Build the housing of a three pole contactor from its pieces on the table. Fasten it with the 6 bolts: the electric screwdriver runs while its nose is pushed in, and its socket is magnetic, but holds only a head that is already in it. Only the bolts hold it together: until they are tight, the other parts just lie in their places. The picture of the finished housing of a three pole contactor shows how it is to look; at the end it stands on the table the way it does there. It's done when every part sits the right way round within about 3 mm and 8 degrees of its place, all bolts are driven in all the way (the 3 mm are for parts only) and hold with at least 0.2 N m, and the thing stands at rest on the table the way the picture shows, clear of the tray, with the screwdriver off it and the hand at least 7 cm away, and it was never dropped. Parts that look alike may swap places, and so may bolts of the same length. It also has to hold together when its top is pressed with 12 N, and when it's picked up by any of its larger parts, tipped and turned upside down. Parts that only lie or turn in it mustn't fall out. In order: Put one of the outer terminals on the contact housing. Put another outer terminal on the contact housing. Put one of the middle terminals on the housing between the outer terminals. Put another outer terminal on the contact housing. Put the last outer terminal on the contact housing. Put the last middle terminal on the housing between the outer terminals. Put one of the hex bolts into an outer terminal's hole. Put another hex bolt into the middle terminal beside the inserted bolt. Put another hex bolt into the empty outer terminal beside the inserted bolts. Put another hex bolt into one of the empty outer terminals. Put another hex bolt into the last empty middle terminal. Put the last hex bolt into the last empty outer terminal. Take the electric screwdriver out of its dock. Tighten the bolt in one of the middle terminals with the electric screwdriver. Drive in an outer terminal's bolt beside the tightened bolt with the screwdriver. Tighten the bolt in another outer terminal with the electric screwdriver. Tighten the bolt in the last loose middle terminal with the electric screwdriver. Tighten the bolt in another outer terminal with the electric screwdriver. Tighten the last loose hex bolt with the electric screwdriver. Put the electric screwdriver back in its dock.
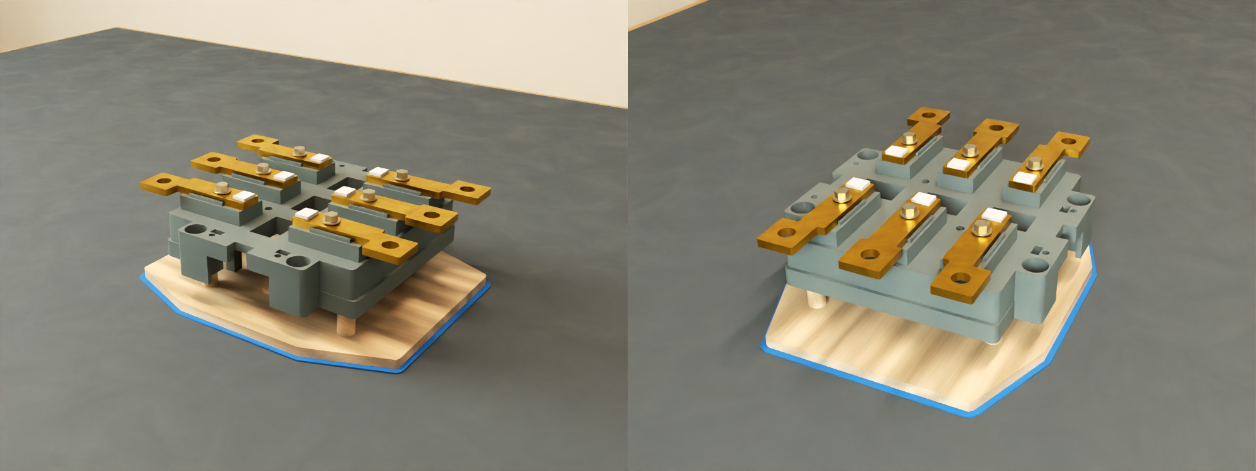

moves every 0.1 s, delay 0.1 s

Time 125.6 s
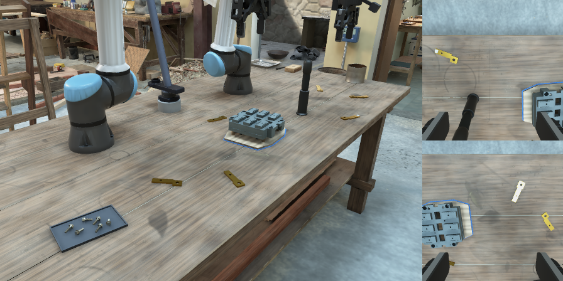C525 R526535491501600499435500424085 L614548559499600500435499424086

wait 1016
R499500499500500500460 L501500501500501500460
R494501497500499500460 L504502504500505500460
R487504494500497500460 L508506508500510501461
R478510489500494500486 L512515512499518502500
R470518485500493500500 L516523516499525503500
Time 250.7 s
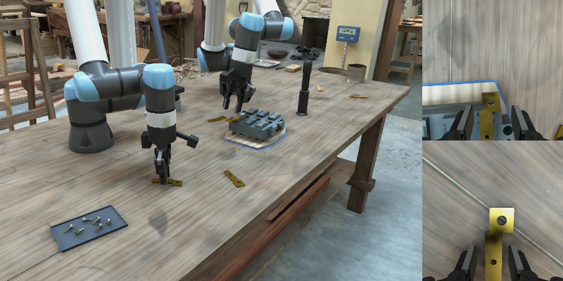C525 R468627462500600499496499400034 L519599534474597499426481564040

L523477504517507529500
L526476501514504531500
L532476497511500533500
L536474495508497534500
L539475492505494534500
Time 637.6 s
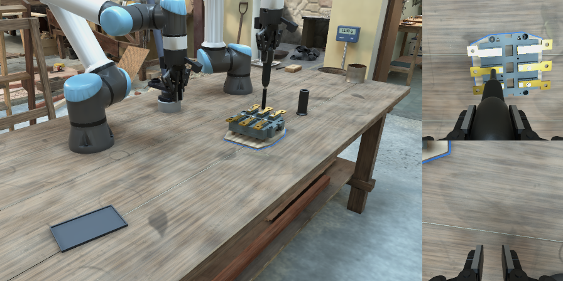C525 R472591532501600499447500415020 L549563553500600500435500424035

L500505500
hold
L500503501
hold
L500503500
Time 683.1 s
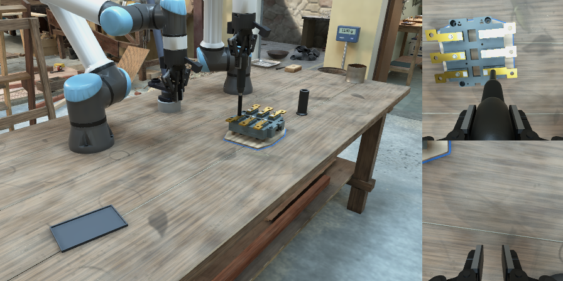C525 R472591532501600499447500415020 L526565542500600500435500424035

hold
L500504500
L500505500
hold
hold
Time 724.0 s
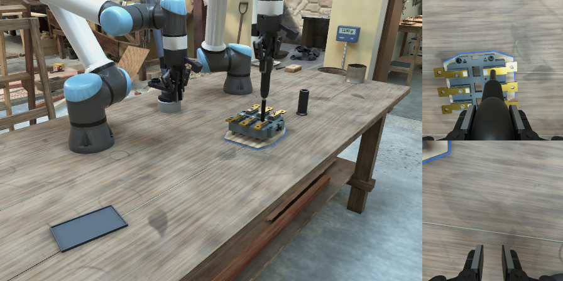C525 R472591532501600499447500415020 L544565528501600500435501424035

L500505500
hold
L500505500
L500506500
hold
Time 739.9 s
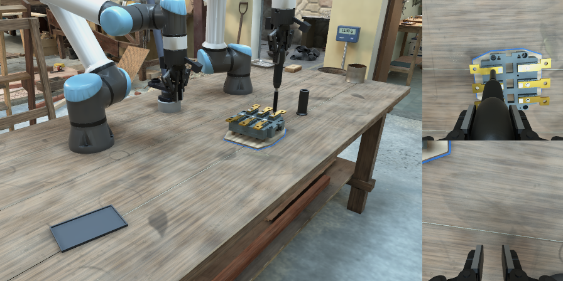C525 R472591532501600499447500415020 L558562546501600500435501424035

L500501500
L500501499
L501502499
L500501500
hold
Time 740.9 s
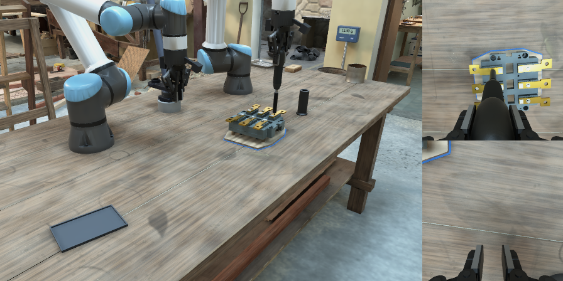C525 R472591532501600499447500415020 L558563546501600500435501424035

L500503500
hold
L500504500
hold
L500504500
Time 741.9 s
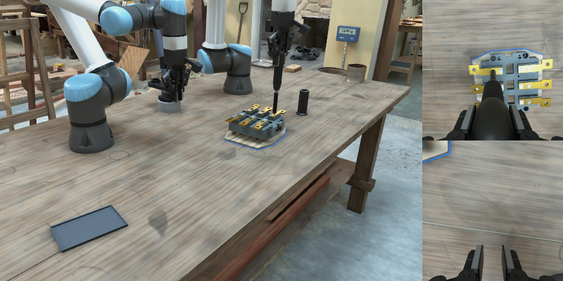C525 R472591532501600499447500415020 L558564546501600500435501424035

hold
L500504500
hold
L500504501
L500505500
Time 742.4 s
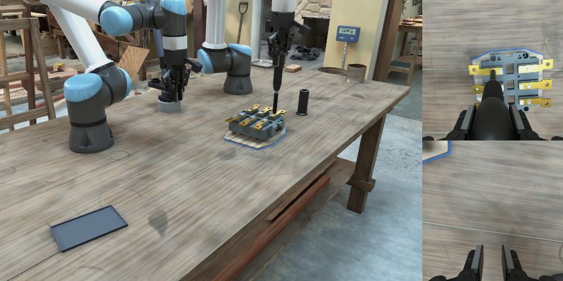C525 R472591532501600499447500415020 L558564546501600500435501424035

hold
hold
L500504501
hold
L500504500
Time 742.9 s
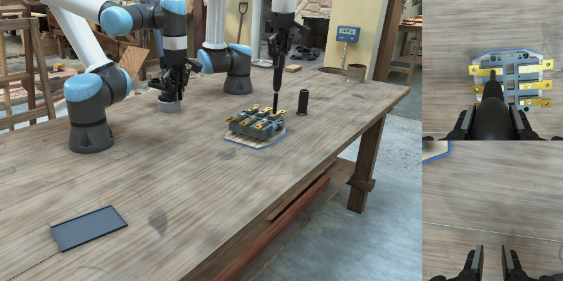C525 R472591532501600499447500415020 L558565546501600500435501424035

hold
L500505500
hold
hold
hold
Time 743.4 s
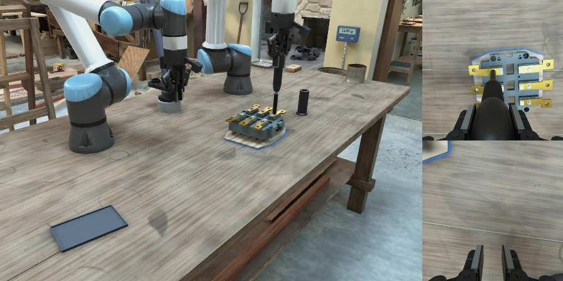C525 R472591532501600499447500415020 L558565546501600500435501424035

L500505500
hold
hold
hold
L500505500
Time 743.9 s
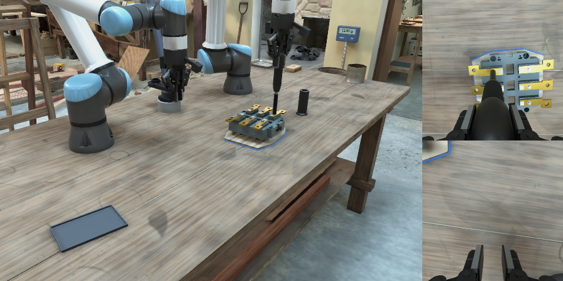C525 R472591532501600499447500415020 L558566546501600500435501424035

hold
hold
L500505500
hold
hold
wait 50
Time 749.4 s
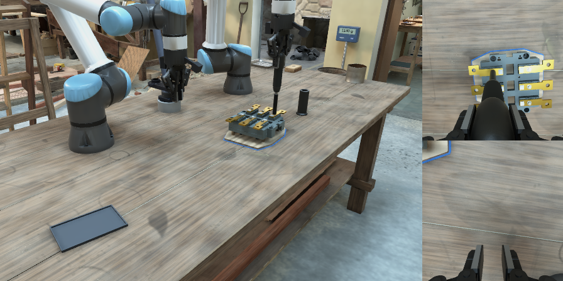C525 R472591532501600499447500415020 L558566546501600500435501424035

hold
hold
hold
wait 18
L500503500
L500501500
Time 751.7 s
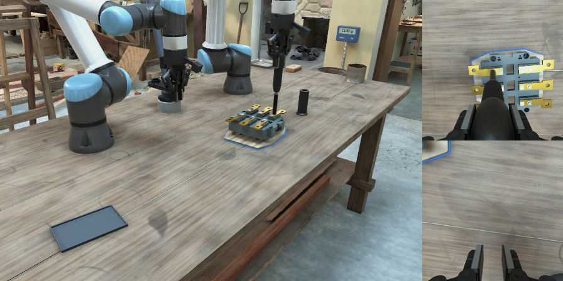C525 R472591532501600499447500415020 L558566546501600500435501424035

L500498500
L500494500
L501489502
L502481504
L507476510
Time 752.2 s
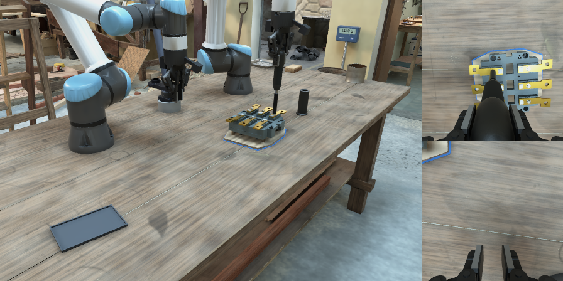C525 R472591532501600499447500415020 L558562546501600500435501424035

L514472519
L520473528
L524477535
L527484539500500500500
L529488541
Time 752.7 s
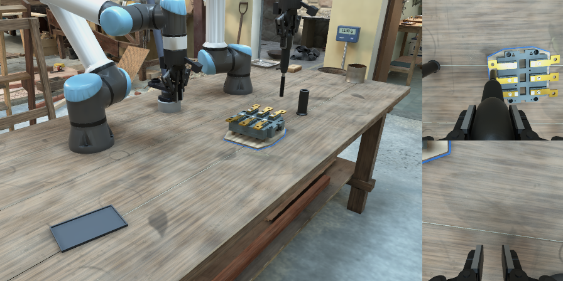C525 R472591532501600500447500415020 L568549560501600499435500424035

L530491541
L531494542
L531497543
L531500542501500499500
L531504541
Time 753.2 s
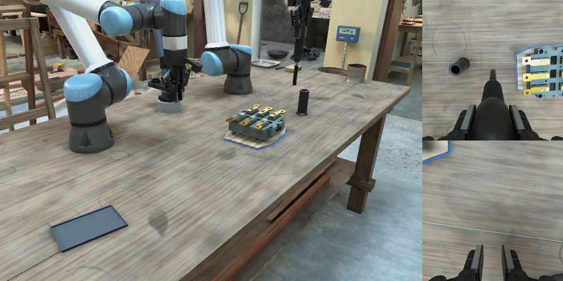C525 R472591532501600500447500415020 L585546582500600498435499424035

L530508540
L524514533
L516521524
L509525513
L504525506
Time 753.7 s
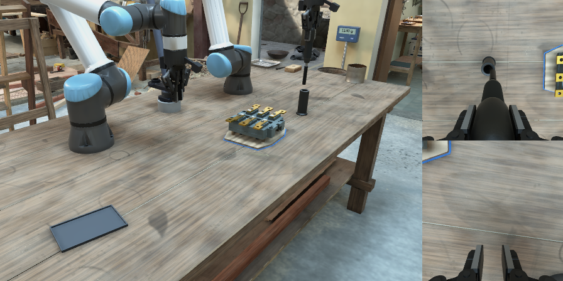C525 R472591532501600500447500415020 L597554599501600499435500424035

L501522501
L500520500
L499519499
L499519500
L500520500
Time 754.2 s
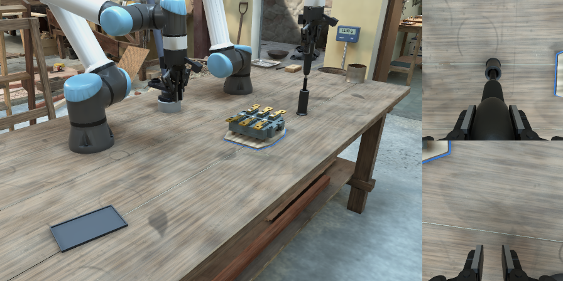C525 R472591532501600499447500415020 L597565599501600499435500424035

L501522500
L501523500
L500524500
L500520499
L500514500
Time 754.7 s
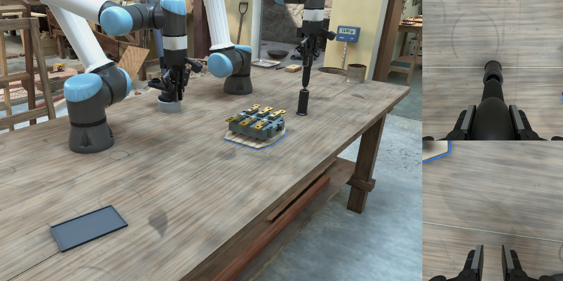C525 R472591532501600499447500415020 L598579599501600499435500424035

L500509501
L500505500
hold
hold
hold
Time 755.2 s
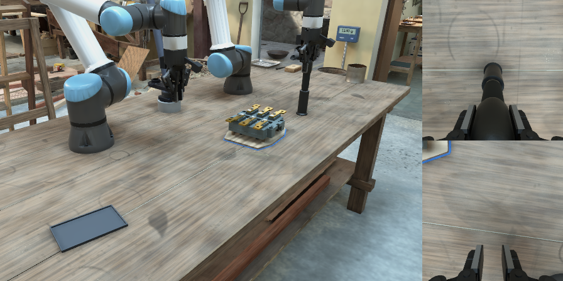C525 R472591532501600499447500415020 L598583599501600499435500424035

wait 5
L500500501500500500525
hold
L500500500
hold
hold
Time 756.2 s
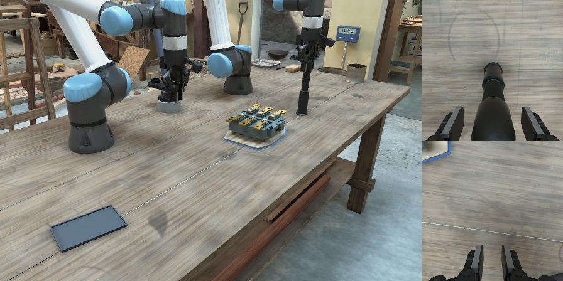C525 R472591532501600499447500415020 L598583599501600499435500424060

hold
L500497500
L500491500
L500482500
L499473500
L500467500
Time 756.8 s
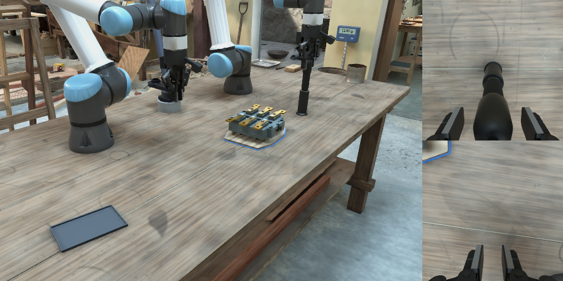C525 R472591532501600499447500415020 L598577599502600499435500424060

L500465500
L501473501
L501486500
L500495500
hold
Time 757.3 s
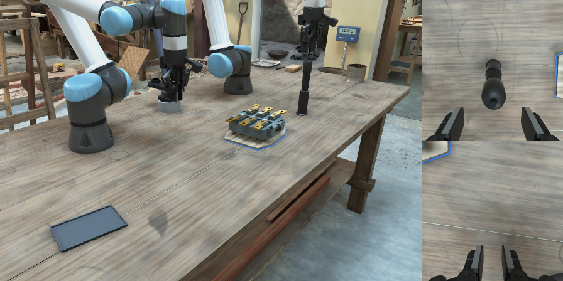C525 R472591532501600499447500415020 L598564599502600499435500424060

hold
hold
hold
hold
hold
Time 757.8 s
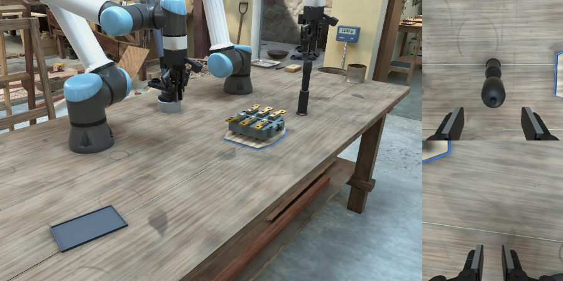C525 R472591532501600499447500415020 L598564599501600499435500424060

hold
hold
hold
hold
hold
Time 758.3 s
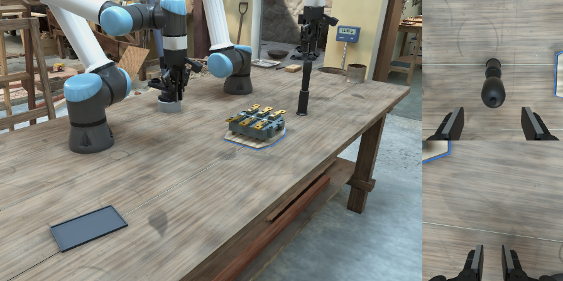C525 R472591532501600499447500415020 L598564599501600499435500424060

done
